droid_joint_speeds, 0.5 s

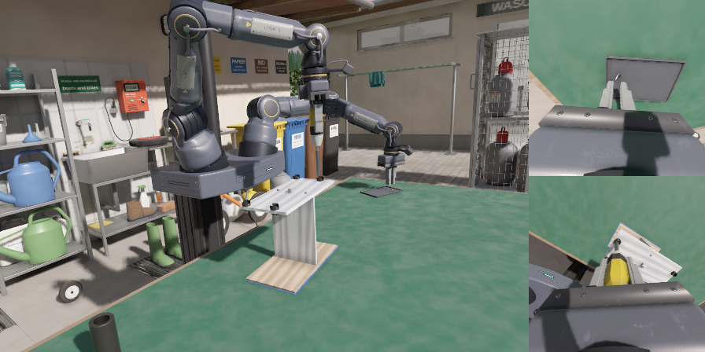R joints 6 36 42 91 -41 77 7, 466 -86 345, 0 0 -100, 65 -76 0, 33. L joints 68 70 56 67 101 -68 -32, 459 546 39, -4 1 -100, -46 -89 0, 12. Torso joints 592. Base. Camera 929 -908 436, -61 76 -23, 79 61 -7

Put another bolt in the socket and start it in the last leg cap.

[-0.01, 0.01, -0.01, 0.00, 0.00, 0.00, 0.01, 1.00, 0.00, 0.00, 0.00, 0.00, 0.00, 0.00, 0.00, 0.89, 0.000, 0.000, 0.000, 0.000]
